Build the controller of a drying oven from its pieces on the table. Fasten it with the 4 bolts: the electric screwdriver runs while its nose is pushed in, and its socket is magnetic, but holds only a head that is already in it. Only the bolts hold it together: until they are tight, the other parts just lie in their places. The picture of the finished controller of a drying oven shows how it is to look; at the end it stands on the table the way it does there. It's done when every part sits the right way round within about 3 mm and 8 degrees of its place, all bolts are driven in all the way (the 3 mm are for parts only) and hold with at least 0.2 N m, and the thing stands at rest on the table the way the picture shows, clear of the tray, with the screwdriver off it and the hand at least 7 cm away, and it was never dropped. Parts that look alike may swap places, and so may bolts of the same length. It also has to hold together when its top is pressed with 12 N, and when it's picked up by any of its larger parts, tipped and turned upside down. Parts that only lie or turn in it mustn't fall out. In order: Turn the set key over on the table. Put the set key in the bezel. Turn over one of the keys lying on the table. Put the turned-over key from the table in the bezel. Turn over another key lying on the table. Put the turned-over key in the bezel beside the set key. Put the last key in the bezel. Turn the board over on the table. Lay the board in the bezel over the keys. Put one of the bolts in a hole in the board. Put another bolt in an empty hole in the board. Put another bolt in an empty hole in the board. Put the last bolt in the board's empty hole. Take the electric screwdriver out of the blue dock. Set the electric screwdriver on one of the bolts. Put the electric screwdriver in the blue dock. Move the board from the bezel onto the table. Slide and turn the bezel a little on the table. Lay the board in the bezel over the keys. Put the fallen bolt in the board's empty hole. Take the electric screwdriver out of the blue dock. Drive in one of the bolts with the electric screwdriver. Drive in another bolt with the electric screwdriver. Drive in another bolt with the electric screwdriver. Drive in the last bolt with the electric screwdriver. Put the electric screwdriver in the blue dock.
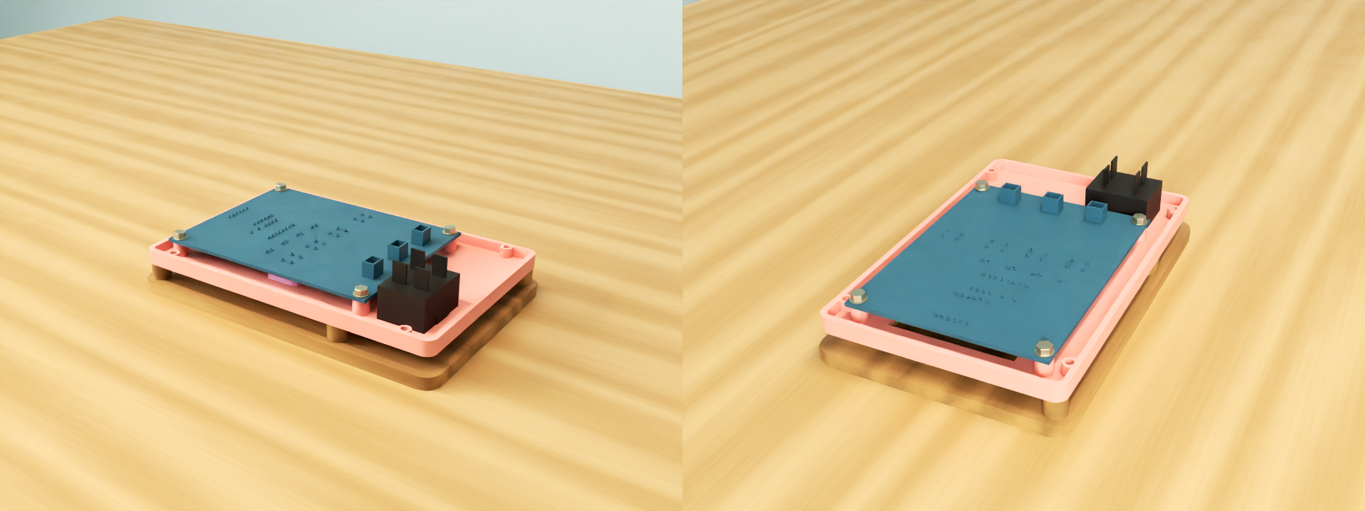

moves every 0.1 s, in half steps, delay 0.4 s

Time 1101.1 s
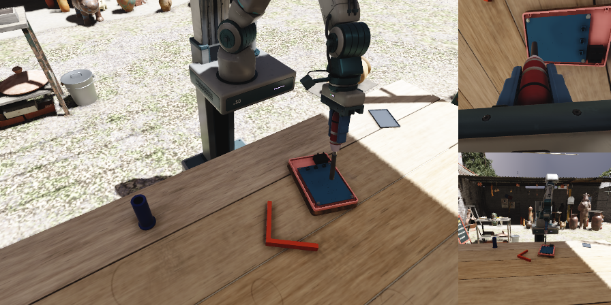C544 R571618386506597477480524595029e546517473

R515484506509500501500
R505492503
hold
hold
hold
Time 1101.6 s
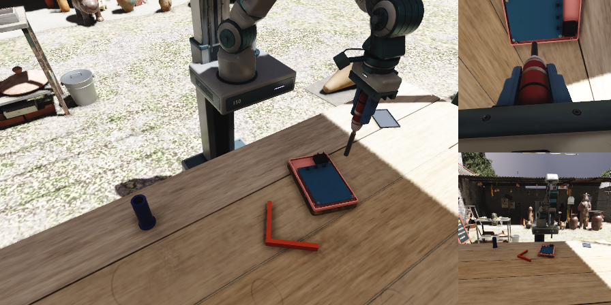C544 R581606390501600499480502598030e551521469

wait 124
R497498501
R488498497
R473498494500498500500
R449498489500494500500
R427500486500492500500
R410500480500490500500
R399498479500490500500
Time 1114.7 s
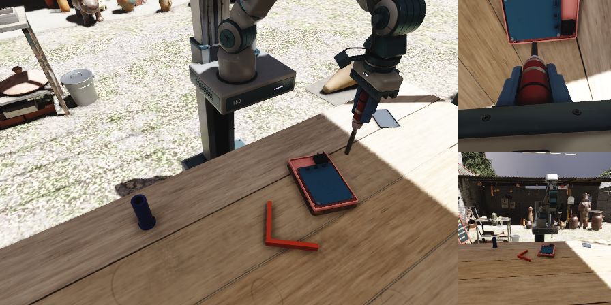C544 R580605390501600499479501598030e550521468

R395500478501488503500
R395500478499488502500
R396498477500488500500
R396496477500490500500
R394496476500490500500
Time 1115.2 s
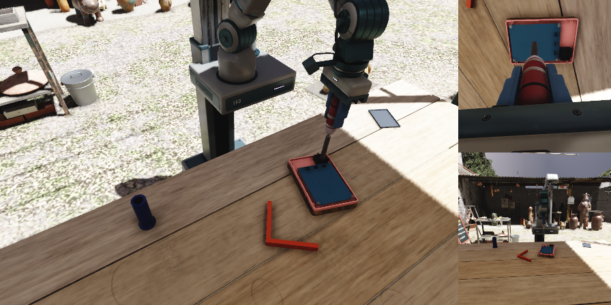C544 R558606385501600499471501596030e541518466

R394496476500488500500
R394496476500488500500
R394496476499490502500
R396496477499490502500
R396498477500488500500
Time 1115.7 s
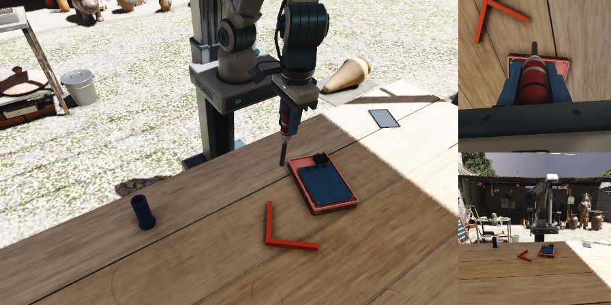C544 R529605379501600499461501592030e530517461

R396498477500488500500
R394500480500490500500
R395500481499490502500
R394500480499488502500
R394498476500488500500
